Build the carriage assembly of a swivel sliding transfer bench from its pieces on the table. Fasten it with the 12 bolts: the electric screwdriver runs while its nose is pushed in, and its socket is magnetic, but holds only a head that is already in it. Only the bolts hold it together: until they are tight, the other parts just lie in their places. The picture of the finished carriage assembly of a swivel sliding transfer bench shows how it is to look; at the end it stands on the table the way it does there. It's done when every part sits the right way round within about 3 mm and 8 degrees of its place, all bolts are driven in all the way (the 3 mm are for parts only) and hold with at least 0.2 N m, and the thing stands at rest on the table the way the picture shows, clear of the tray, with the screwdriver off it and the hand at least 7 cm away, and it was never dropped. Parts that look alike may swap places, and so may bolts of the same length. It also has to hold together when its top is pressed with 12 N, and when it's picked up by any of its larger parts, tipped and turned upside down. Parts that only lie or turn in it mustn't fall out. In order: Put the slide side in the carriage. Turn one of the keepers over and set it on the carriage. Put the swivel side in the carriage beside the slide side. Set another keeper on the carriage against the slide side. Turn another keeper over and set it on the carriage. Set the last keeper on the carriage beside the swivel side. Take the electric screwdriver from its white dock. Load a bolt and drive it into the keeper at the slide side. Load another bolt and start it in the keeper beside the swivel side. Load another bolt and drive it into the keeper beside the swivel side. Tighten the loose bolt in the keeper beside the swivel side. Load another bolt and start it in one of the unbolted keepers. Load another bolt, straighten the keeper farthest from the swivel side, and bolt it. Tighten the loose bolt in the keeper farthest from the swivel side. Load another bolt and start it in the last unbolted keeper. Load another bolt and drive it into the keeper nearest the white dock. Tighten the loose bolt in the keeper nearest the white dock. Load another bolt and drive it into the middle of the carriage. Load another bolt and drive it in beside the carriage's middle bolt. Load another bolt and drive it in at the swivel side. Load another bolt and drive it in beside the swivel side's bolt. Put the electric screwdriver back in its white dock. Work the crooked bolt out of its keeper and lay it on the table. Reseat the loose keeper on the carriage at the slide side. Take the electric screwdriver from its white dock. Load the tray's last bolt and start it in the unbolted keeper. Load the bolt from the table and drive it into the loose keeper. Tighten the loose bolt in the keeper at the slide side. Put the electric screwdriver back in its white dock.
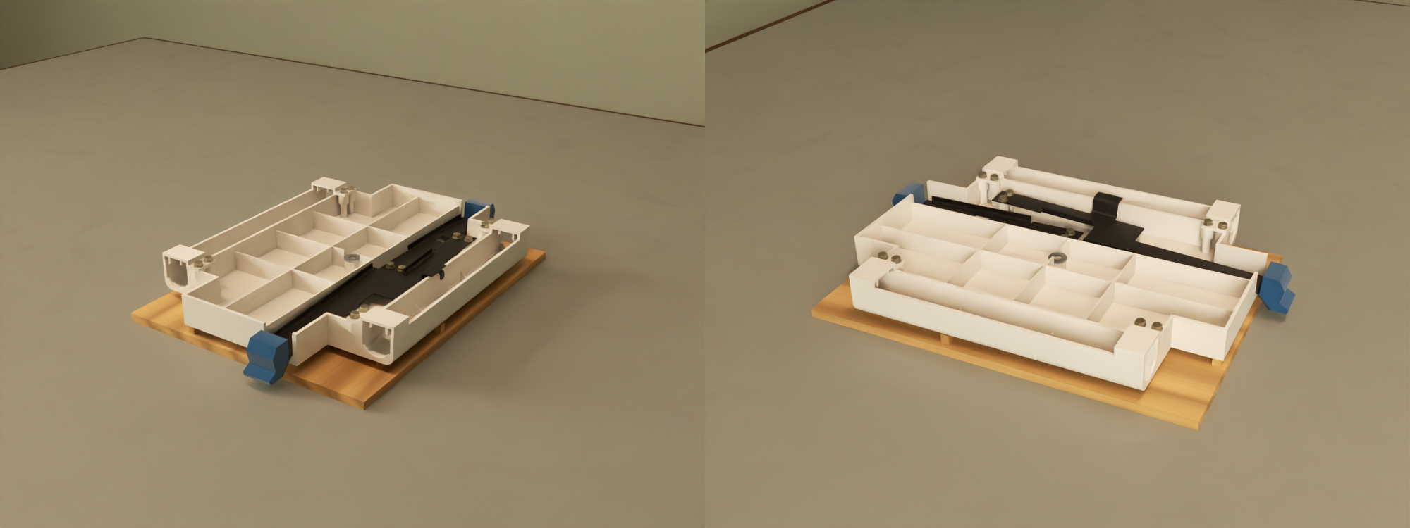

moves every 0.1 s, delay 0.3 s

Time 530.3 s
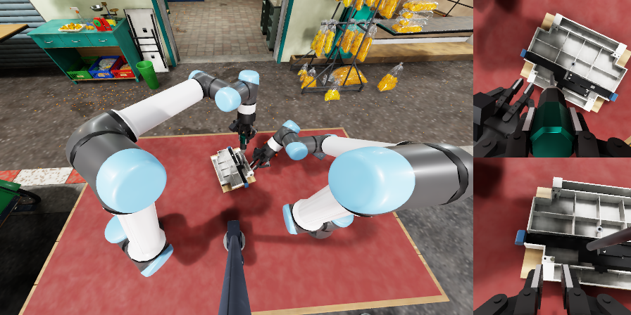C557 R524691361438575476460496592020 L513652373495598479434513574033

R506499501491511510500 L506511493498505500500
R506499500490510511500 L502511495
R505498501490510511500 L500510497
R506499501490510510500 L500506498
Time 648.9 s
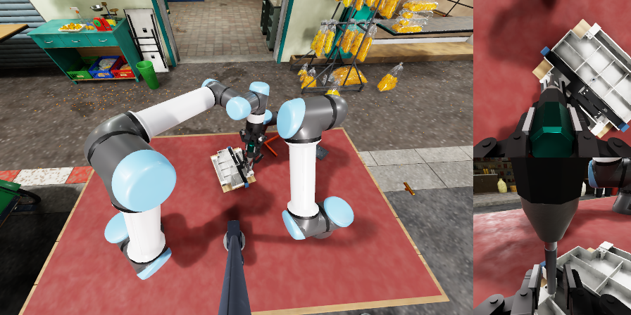C557 R518693365469520407405504532024 L518661368495597475409506541033

R486499530508506497500
R479503531511508495500
R476504530513509494496
R476503531513510494493
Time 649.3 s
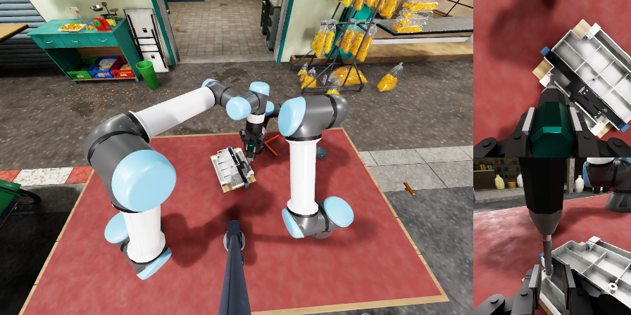C557 R518689377467526409407504535020 L518661368495597475409506541033

R477502532514510495500
R478502532514510495496
R478502533514510495500
R480506529512509495500
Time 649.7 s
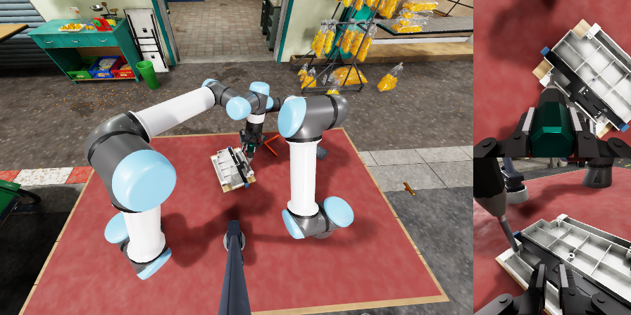C557 R509691391459545420412504548013 L518661368495597475409506541033

R485514522510507496500
R490519514507505498500
R496518506
R499512501
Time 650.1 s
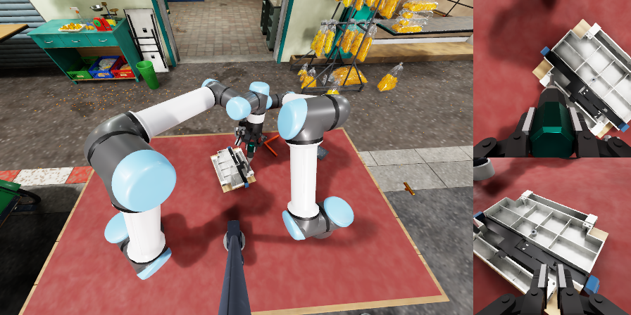C557 R500693404454561435419501559009 L518661368495597475409506541033

R500506500
hold
hold
hold
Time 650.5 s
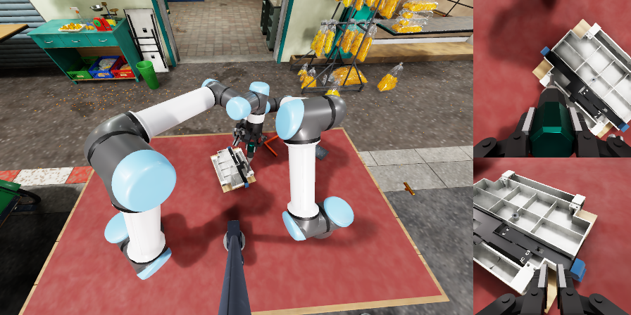C557 R498699407453564439421500561009 L518661368495597475409506541033

hold
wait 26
R500504500
R501510500
R501516500
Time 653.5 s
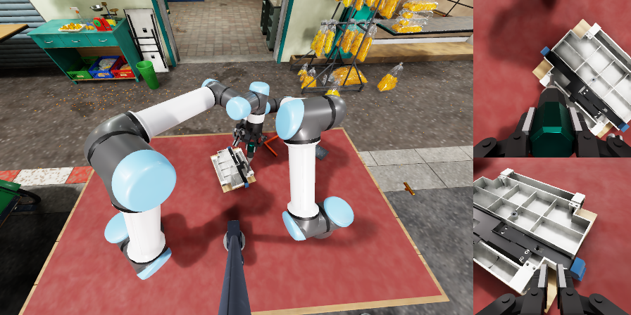C557 R498699407453564440421499561009 L518661368495597475409506541033

R501521500500501499500
R501520500
R501515500
R500509500
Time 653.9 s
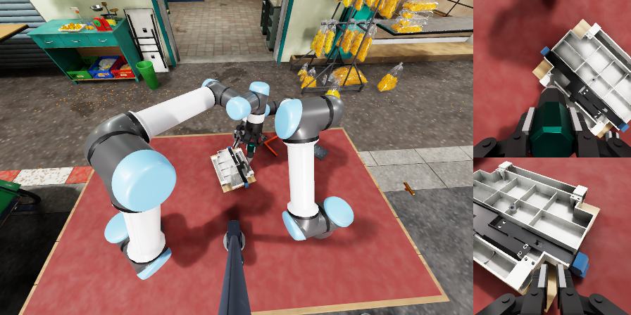C557 R499706407453564440421500562009 L518661368495597475409506541033

R499507499
R499506498500500500497
hold
hold
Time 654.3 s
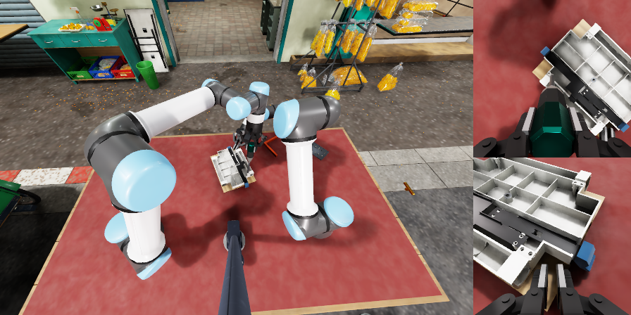C557 R499709407453564440422500562009 L518661368495597475409506541033

R499506498
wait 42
L500498500
L500496501
L500493502
L500491503
L501494504
